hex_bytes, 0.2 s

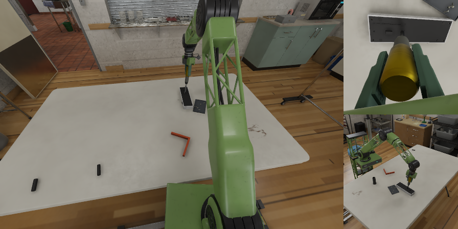R 128 559 932, 2 98 -20, 43 -19 -88, 34. Base. Head 2 48. Camera 747, 0 74 67, 100 0 0

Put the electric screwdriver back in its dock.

7FC8027E4800800800FFD800800800800800
